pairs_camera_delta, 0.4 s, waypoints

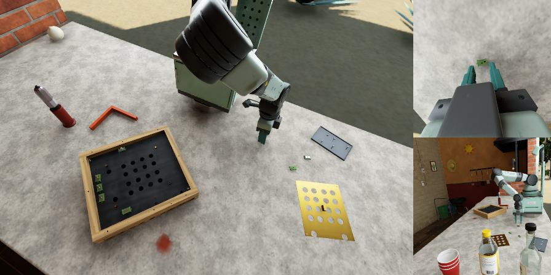R 228 -6 749, 9 61 79, -46 73 -51, 34. Camera 644, 6 -54 -84

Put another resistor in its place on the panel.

position x=-2 y=+12 z=+19 rotation rx=+0.1 ry=-0.3 rz=-0.4
